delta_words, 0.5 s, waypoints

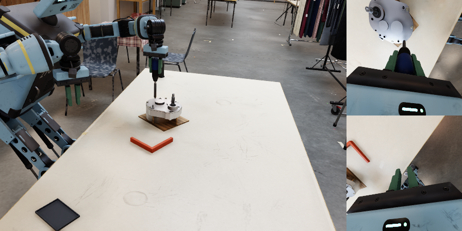R -335 450 1002, 0 100 0, -82 0 -57, 18. L -65 456 1429, 1 100 0, -96 1 28, 34. Base. Camera 1446, 2 44 90, 100 -5 0

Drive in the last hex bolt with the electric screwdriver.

R right 0 L down 6 tipaway 0 close 34 B500500500
